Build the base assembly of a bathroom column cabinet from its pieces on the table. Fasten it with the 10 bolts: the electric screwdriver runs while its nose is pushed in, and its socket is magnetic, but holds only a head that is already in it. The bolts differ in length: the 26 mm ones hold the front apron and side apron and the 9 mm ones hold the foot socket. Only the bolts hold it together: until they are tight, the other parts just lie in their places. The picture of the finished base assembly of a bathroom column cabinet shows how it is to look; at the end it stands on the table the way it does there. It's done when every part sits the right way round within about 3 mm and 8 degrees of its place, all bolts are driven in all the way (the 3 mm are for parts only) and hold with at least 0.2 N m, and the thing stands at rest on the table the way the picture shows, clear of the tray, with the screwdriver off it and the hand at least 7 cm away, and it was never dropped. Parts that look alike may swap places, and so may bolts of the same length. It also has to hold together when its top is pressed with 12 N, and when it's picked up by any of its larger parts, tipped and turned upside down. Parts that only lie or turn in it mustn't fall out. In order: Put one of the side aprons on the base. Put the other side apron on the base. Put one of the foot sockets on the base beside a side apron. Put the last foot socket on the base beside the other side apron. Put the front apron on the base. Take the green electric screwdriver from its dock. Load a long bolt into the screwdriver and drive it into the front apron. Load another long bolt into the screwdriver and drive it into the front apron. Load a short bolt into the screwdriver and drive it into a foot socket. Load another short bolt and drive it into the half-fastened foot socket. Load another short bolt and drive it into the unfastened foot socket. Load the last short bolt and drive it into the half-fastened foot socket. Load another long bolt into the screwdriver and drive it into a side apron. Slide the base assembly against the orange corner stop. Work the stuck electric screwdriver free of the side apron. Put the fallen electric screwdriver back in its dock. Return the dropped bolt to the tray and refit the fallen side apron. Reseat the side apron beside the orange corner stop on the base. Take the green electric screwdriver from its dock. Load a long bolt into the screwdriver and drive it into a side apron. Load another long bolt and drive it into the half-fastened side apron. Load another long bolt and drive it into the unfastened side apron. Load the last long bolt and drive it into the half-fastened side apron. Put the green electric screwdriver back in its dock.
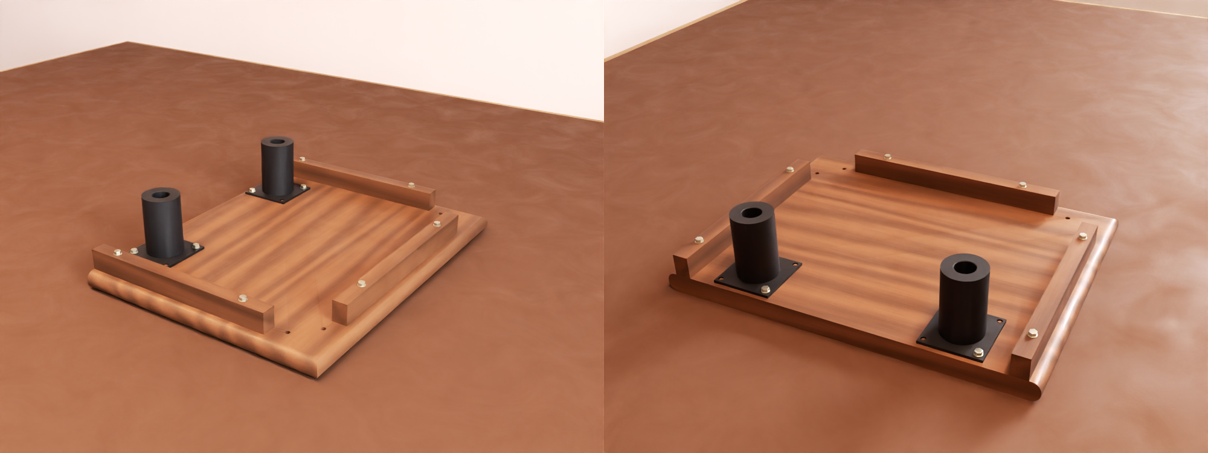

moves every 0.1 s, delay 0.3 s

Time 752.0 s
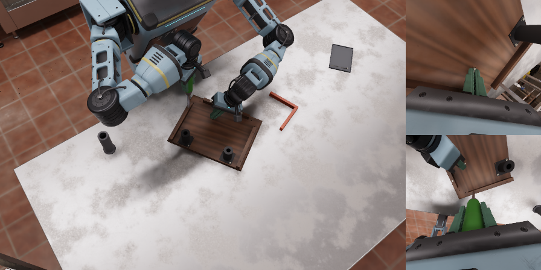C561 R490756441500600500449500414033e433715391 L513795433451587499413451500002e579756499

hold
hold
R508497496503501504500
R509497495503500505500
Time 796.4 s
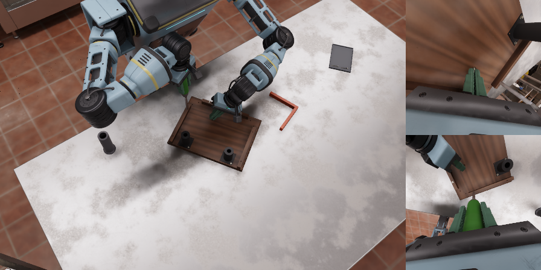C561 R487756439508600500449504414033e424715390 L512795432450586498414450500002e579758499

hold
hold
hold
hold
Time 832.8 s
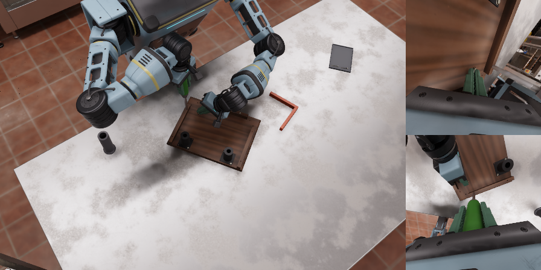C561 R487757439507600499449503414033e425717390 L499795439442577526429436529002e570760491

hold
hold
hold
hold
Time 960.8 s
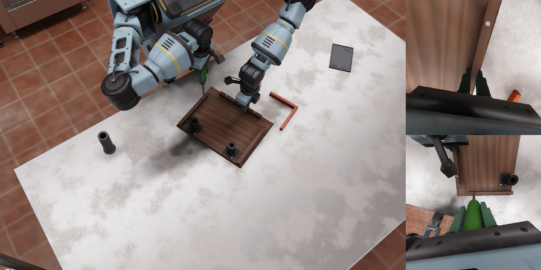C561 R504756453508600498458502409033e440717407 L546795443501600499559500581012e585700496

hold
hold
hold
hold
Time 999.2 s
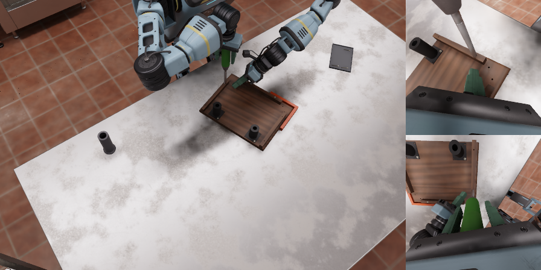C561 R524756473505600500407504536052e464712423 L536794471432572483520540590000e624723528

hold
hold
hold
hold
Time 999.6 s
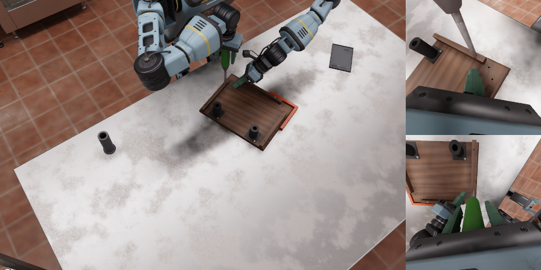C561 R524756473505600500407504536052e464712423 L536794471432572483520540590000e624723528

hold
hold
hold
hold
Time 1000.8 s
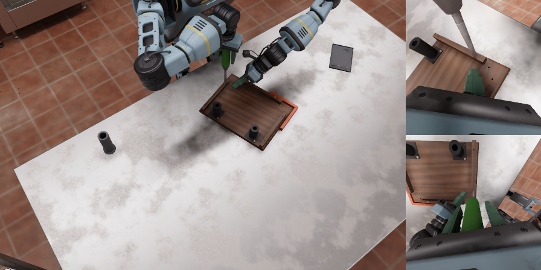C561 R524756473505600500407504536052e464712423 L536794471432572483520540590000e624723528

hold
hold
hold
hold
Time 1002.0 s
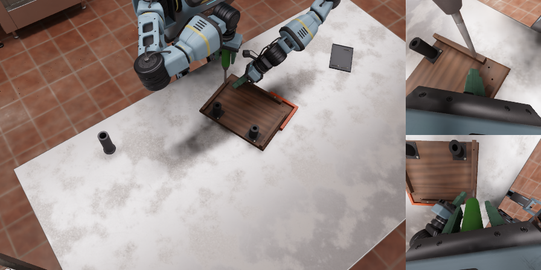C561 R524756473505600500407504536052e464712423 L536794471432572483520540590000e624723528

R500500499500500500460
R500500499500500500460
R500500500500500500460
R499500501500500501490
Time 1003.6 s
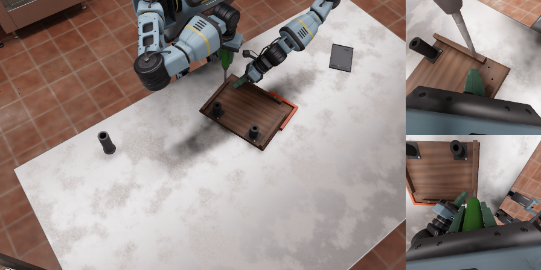C561 R525756472506600500407505537033e463712423 L536794471432572483520540590000e624723528

hold
hold
hold
hold
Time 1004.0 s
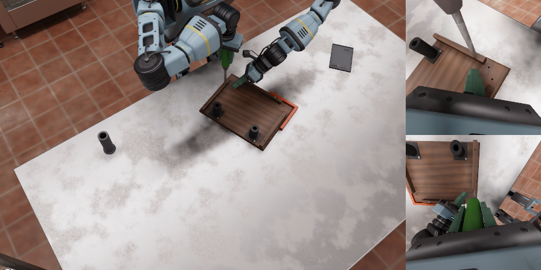C561 R525756472506600500407505537033e464712423 L536794471432572483520540590000e624723528

hold
hold
hold
hold
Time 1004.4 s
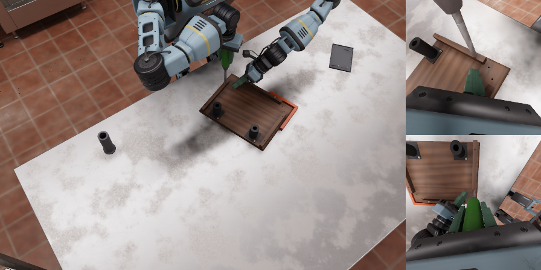C561 R525756472506600500407505537033e464712423 L536794471432572483520540590000e624723528

hold
hold
hold
hold
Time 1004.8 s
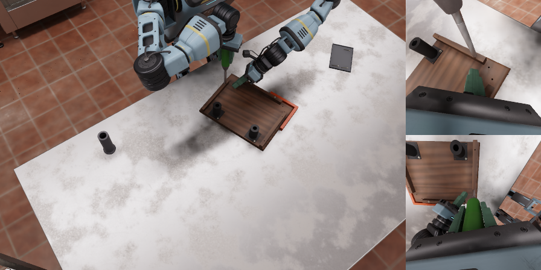C561 R525756472506600500407506537033e463712423 L536794471432572483520540590000e624723528

hold
L501503500
L501504499
L501505499
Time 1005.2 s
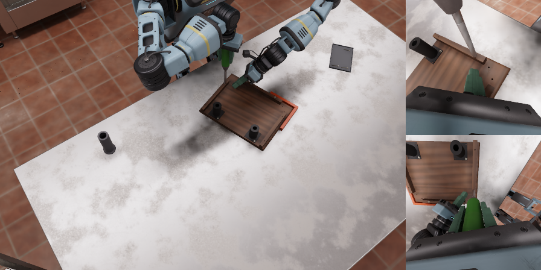C561 R525756472506600500407505537033e463712423 L536794471432572483520540590000e624723528

L501506499
hold
hold
hold
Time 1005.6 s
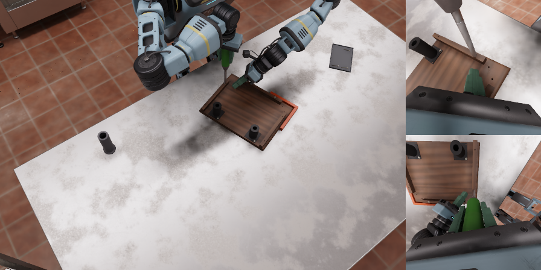C561 R525756472506600500407506537033e463712423 L536794471432571483520540590000e624724528

hold
hold
hold
hold
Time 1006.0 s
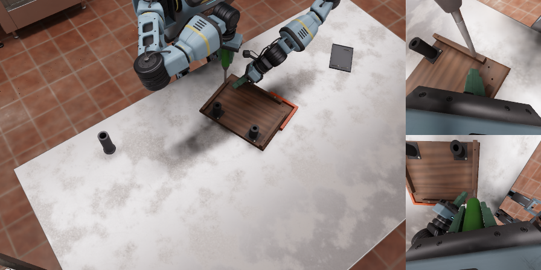C561 R525756472506600500407506537033e463712423 L536794471432571484520540589000e624724528

hold
hold
hold
hold
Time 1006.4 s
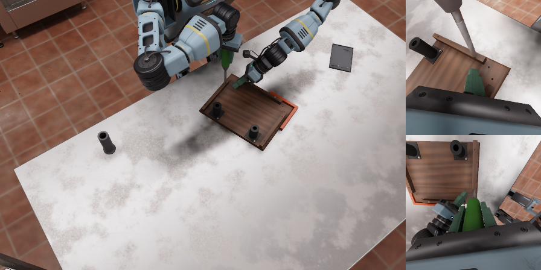C561 R525756472506600500407506537033e464712423 L536794471432571484520540590000e624724528

hold
hold
hold
hold
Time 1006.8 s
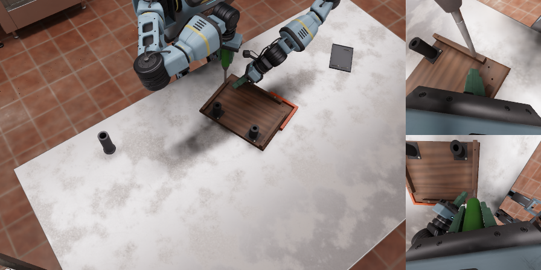C561 R525756472506600500407506537033e464712423 L536794471432571484520540590000e624724528

hold
hold
hold
L501507499
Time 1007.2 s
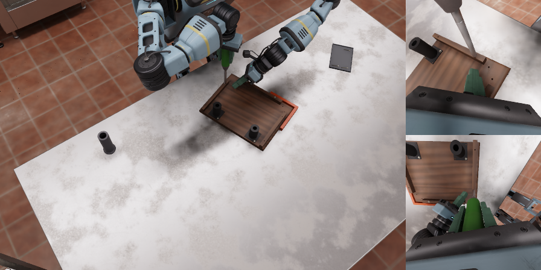C561 R525756472506600500407506536033e463712423 L536794471432571484520540590000e624724528

L501508500
L501510499
hold
R499500500 L501511499
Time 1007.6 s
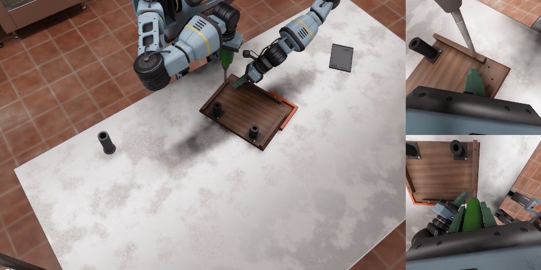C561 R525756472506600500407506537033e463712423 L536794471432571483520540589000e624724528

hold
hold
hold
hold
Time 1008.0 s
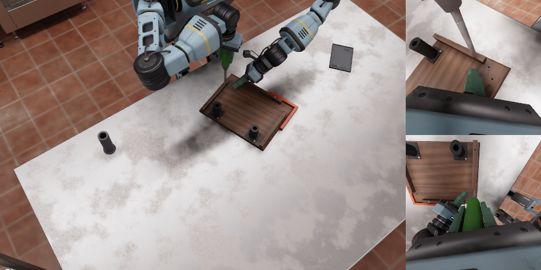C561 R525756472506600500407506537033e463712423 L536794471431571483520540589000e624724528

hold
hold
hold
hold
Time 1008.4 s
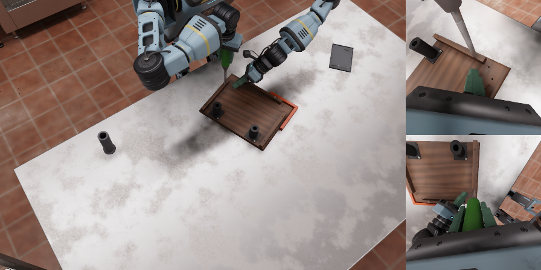C561 R525756472506600500407506537033e463712423 L536794471431571483520540589000e624725528

hold
hold
hold
hold
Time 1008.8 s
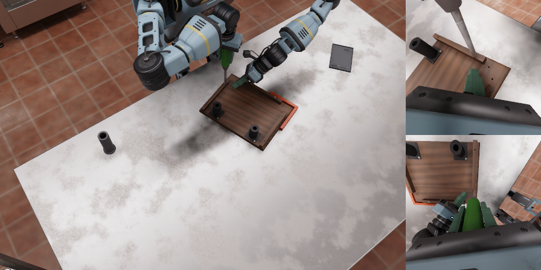C561 R525756472506600500407506537033e463712423 L536794471431571483520540589000e624725528

hold
hold
hold
hold
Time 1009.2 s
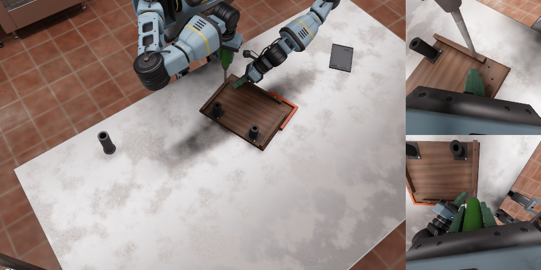C561 R525756472506600500407506537033e463712423 L536794471431571483520540589000e624725528

hold
L500512499
L500513500
L500514499
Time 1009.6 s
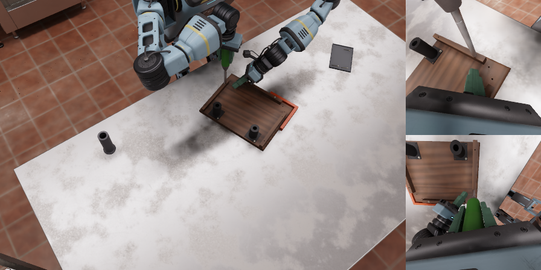C561 R525756472506600500407506537033e463712423 L536794471431571483520540589000e624725528

L500515499
hold
hold
hold
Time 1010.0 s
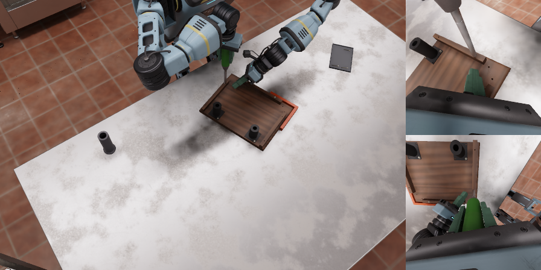C561 R525756472506600499407506537033e463712423 L536794471431571483520541589000e624725528

hold
hold
hold
hold
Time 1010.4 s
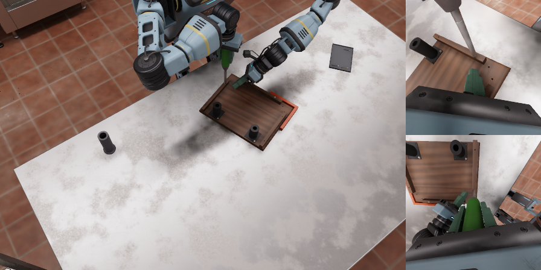C561 R525756472506600500407506537033e463712423 L536794471431571483520541589000e624725528

hold
hold
hold
hold
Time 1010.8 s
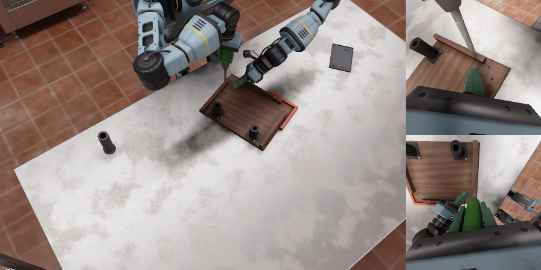C561 R525756472506600500407506537033e463712423 L536794471431571483520541589000e624725528

hold
hold
hold
hold
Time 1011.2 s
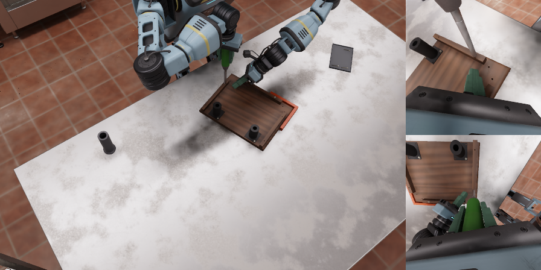C561 R525756472506600500407506537033e463712423 L536794471431571483520541589000e624725528

hold
hold
hold
L501516499
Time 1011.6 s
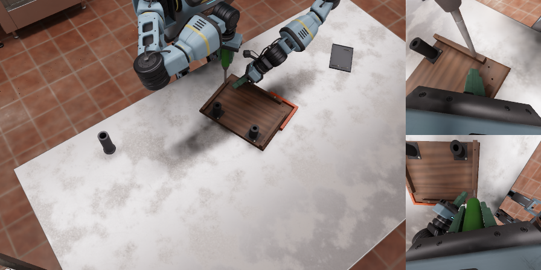C561 R525756472506600500407506537033e463712423 L536794471431571483520541589000e624725528

L501517499
hold
L501518499
hold
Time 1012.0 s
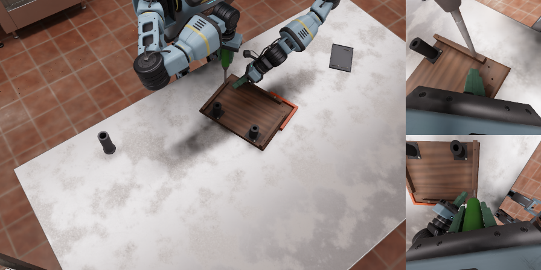C561 R525756472506600500407506537033e463712423 L536794471431570483520541589000e625725529

hold
hold
hold
hold
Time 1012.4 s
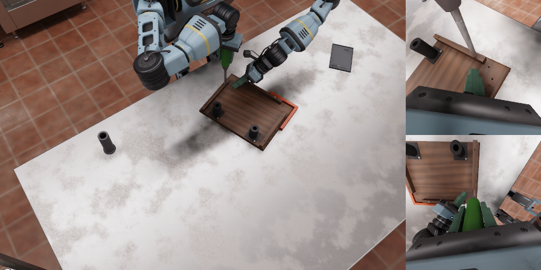C561 R525756472506600500407506537033e463712423 L536794471431570483520541589000e625725529

hold
hold
hold
hold
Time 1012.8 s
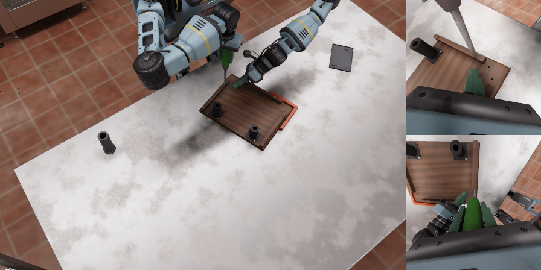C561 R525756472506600499407506537033e463712423 L536794471431570483520541589000e625725529

hold
hold
hold
hold
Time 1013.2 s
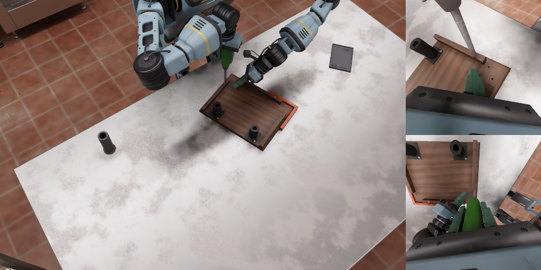C561 R525756472506600499407506537033e463712423 L536794470431570483520541589000e625725529

hold
hold
hold
hold
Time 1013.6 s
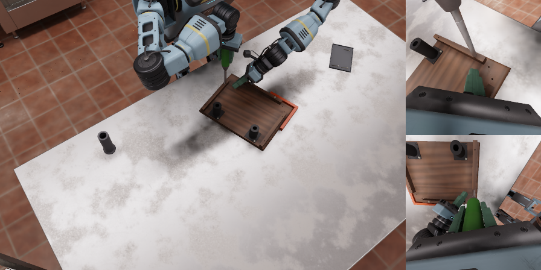C561 R525756472506600499407506537033e463712423 L536794470431570483520541589000e625725529

hold
R500500499502499503500
R501501499
R501501499502500503500
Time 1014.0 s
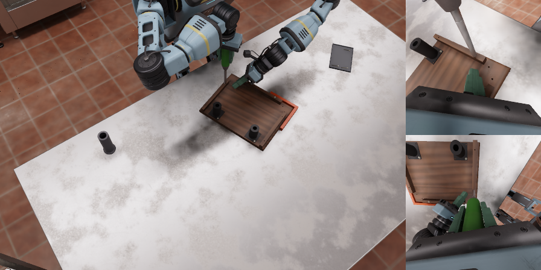C561 R525756472506600499407506537033e463712423 L536794470431570483519541589000e625725529

R501501499502500503500
R501501498502500504500
R501500498
hold
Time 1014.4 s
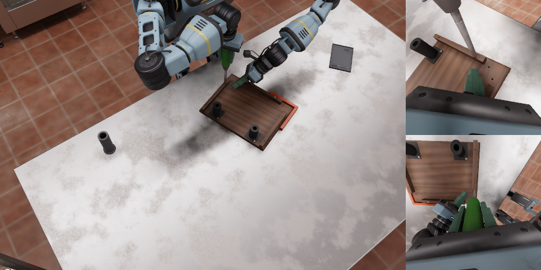C561 R525756472505600500407505536033e464712423 L536794470431570483519541589000e625725529

R500500499502500503500
hold
hold
hold
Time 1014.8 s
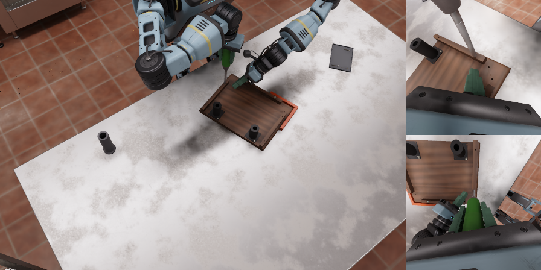C561 R526756472504600500407504536033e465712423 L536794470431570483519541589000e625725529

hold
R500500499
hold
hold
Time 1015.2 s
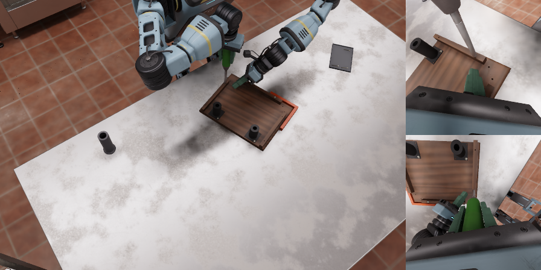C561 R526756472504600500407504536033e465712423 L536794470431570483520541589000e625725529

hold
hold
hold
hold
